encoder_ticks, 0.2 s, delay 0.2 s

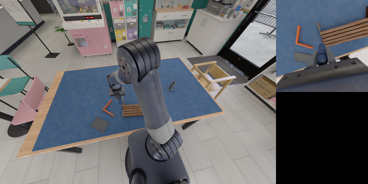R joints -28 36 96 0 47 35, 431 201 214, 0 0 -100, -11 -99 0, 30. Torso joints 578. Base. Camera 14 139 835, 59 -12 -80, -20 -98 0
1725,2459,3141,2050,2585,2444,30,578,0,0,2048

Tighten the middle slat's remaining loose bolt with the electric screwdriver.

1727,2465,3145,2050,2575,2442,0,578,0,0,2048
